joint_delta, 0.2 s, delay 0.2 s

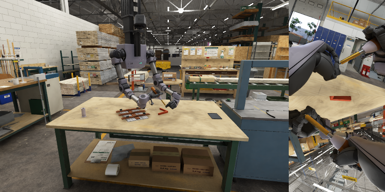R joints 9 -6 65 -85 91 -57, 465 31 1040, 45 71 54, -61 69 -39, 0, tips 35 63 103, 21 37 68, 5 36 68, -11 32 64, -25 29 62. L joints 19 3 55 105 -67 -56, 524 26 897, -4 -96 -29, -83 20 -52, 0, tips 16 -40 108, 21 -52 109, 5 -43 69, -12 -42 61, -27 -39 55. Torso joints 551. Base. Camera 1520 -1026 1384, -76 60 -26, 62 78 0

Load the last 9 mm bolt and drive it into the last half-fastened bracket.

R500500502498499504500t499502499i498510489m504510490r503512488l501511485 L489496522494510509500t500498499i500505497m500500500r500500499l500500500
